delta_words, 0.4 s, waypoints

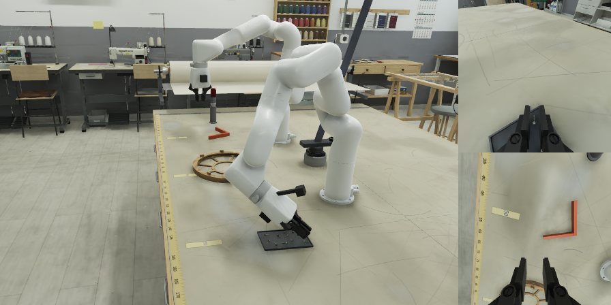R -141 414 1906, 0 100 0, 89 0 45, 24. L 227 596 948, 76 58 -29, -36 0 -93, 12. Camera 645, 1 35 93, 100 -2 0

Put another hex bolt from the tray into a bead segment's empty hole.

L right 1 down 20
